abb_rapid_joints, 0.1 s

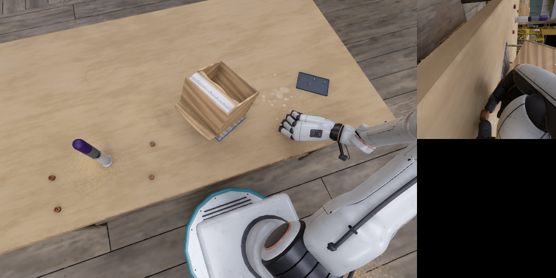R joints 66 52 107 -92 -78 -19, 457 -330 5, 76 -8 -64, 11 99 0, 5, tips 24 47 153, 26 85 156, 9 61 101, -14 57 90, -30 57 81. Torso joints 547. Base. Camera 195 156 838, 32 -13 -94, -31 -95 3
MoveAbsJ [65.7,52.5,106.8,-92.3,-78.1,-19.1], vmax, fine, tool0;
g_MoveTo 5.0;
Set_thumb [24.4,46.6,153.2];
Set_index [25.5,84.7,155.6];
Set_middle [9.0,61.0,100.6];
Set_ring [-13.8,57.1,89.8];
Set_little [-29.9,56.7,80.8];
Set_torso [546.9];
Set_base [0.0,0.0,0.0];

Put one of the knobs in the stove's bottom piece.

g_MoveTo 0.0;
Set_thumb [24.4,51.1,152.4];
Set_index [25.6,79.9,154.9];
Set_middle [9.0,61.1,96.1];
Set_ring [-13.8,57.1,85.7];
Set_little [-29.0,57.3,78.3];
